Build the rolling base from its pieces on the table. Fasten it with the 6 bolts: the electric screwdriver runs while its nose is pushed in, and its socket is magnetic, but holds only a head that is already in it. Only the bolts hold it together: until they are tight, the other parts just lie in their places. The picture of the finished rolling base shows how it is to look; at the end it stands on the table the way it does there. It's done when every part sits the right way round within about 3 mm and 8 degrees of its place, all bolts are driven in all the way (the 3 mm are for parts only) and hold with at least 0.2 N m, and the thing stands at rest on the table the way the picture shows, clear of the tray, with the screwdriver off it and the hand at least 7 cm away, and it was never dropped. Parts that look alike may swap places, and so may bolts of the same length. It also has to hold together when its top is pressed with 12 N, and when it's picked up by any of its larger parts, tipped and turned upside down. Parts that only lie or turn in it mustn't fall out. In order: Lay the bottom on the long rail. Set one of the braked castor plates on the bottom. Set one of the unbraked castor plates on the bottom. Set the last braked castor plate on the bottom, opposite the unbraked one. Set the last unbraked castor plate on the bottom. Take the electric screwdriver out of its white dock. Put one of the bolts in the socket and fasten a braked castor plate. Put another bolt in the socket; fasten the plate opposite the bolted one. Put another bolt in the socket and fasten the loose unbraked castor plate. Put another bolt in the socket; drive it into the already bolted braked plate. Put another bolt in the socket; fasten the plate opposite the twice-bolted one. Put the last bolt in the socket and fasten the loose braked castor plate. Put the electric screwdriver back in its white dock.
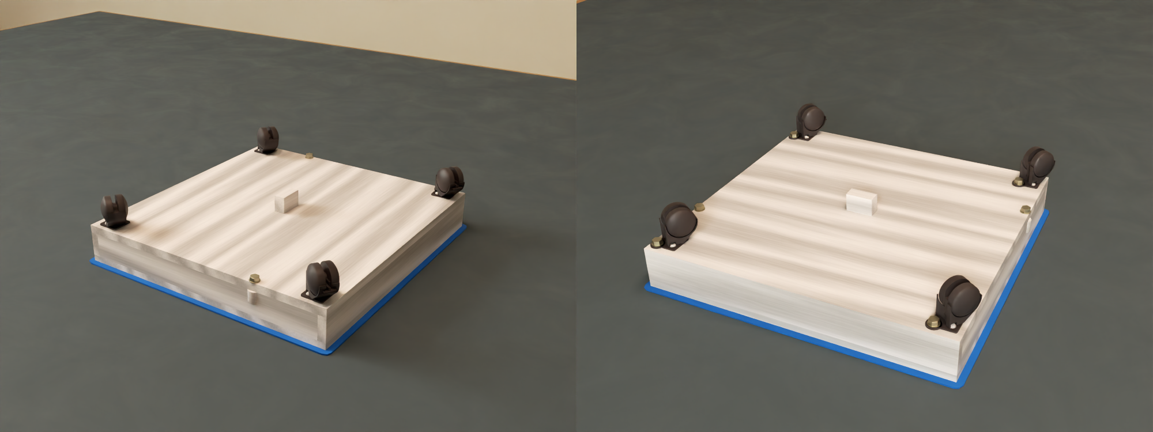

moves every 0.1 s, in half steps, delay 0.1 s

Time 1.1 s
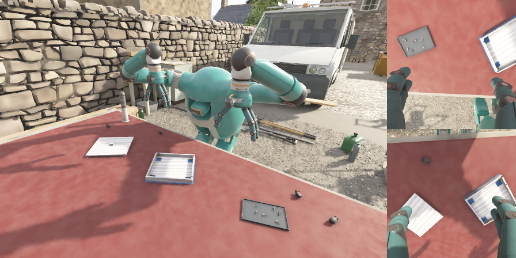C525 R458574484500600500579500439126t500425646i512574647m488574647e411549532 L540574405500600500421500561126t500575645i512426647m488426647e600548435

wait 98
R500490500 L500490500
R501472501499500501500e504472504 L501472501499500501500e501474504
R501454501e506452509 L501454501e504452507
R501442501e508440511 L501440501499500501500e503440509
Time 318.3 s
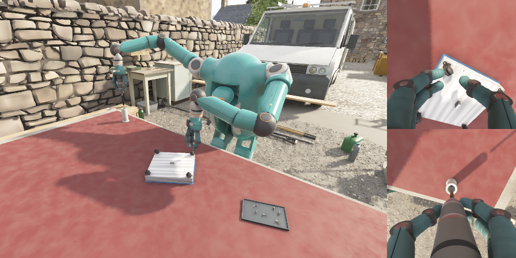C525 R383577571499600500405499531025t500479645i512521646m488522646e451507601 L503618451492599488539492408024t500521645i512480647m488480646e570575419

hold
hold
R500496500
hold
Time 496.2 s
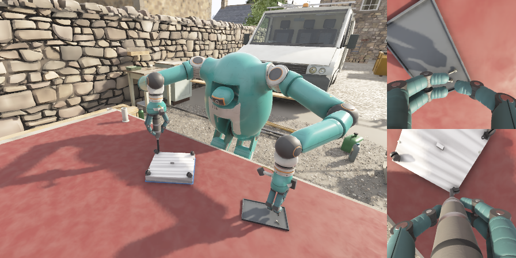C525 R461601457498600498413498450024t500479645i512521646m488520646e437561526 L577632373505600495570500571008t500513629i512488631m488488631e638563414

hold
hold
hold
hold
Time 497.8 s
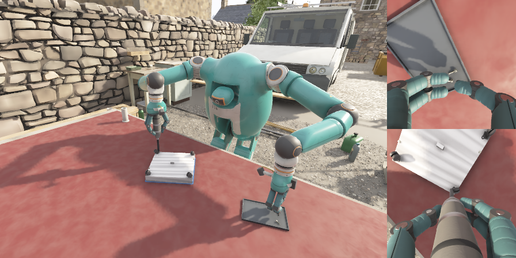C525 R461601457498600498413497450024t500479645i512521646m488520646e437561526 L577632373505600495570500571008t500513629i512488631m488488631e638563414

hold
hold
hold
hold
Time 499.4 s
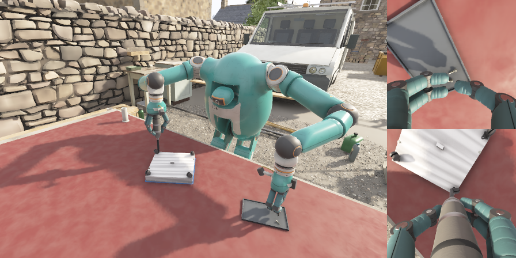C525 R461601457498600498413497450024t500479645i512521646m488520646e437561526 L577632373505600495570500571008t500513629i512488631m488488631e638563414

R499508501
hold
hold
hold
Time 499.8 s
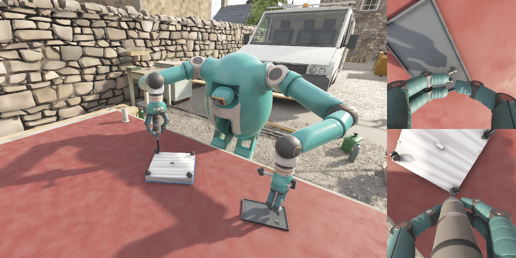C525 R461601457498600499413498450024t500479645i512521646m488520646e437561526 L577632373505600495570500571008t500513629i512488631m488488631e638563414

L500500500
hold
hold
hold
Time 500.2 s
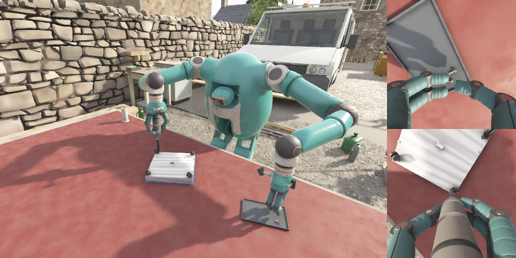C525 R461601457498600498413498450024t500479645i512521646m488520646e437561526 L577632373505600495570500571008t500513629i512488631m488488631e638563414

hold
hold
hold
hold
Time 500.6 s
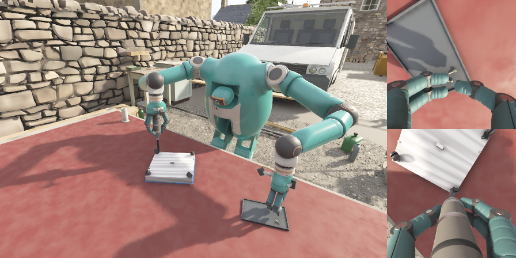C525 R461601457498600498413498450024t500479645i512521646m488520646e437561526 L577632373505600495570500571008t500513629i512488631m488488631e638563414

hold
hold
hold
hold
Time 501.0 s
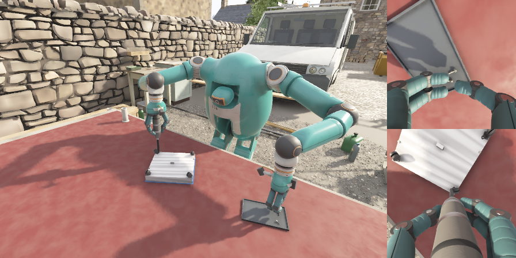C525 R461601457498600498413498450024t500479645i512521646m488520646e437561526 L577632373505600495570500571008t500513629i512488631m488488631e638563414

hold
hold
hold
hold
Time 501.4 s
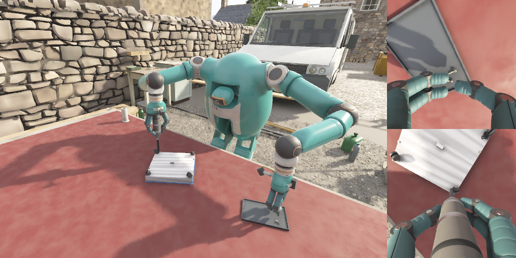C525 R461601457498600498413498450024t500479645i512521646m488520646e437561526 L577632373505600495570500571008t500513629i512488631m488488631e638563414

R500506503
R500502503e497490500
R500500500
R500498500e497482500
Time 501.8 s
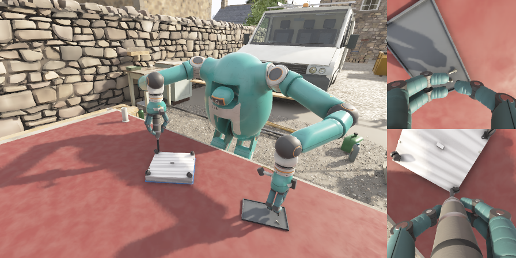C525 R461601457498600499413498450024t500479645i512521646m488520646e437559526 L577632373505600495570500571008t500513629i512488631m488488631e638563414

hold
hold
hold
hold
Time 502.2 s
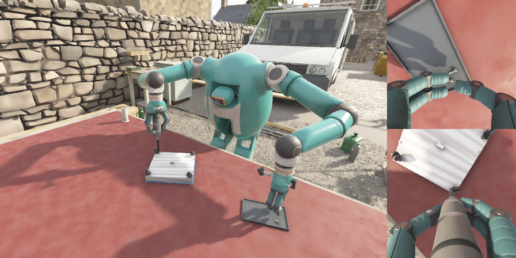C525 R461600457498600499413498450024t500479645i512521646m488520646e437557526 L577632373505600495570500571008t500513629i512488631m488488631e638563414

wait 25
R499500501
hold
R500500503
R500498503
